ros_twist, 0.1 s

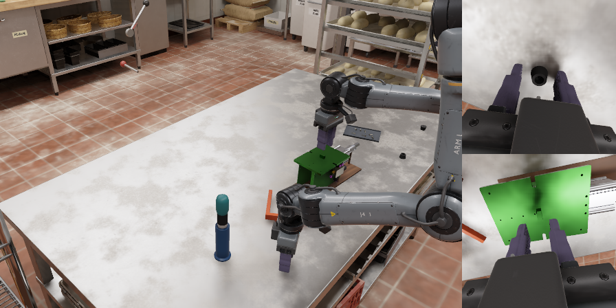R 462 -67 930, 1 0 -100, -1 -100 0, 30. L 296 302 778, 0 0 -100, 51 -86 0, 46. Base. Camera -176 953 1616, 62 -58 -53, -68 -74 1

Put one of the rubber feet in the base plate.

right_twist: {linear: {x: 0.000, y: 0.000, z: 0.000}, angular: {x: 0.00, y: 0.00, z: 0.00}}
right_gripper: {position: 0.030}
left_twist: {linear: {x: 0.000, y: 0.000, z: 0.000}, angular: {x: 0.00, y: 0.00, z: 0.00}}
left_gripper: {position: 0.006}
cmd_vel: {linear: {x: 0.000, y: 0.000}, angular: {z: 0.00}}
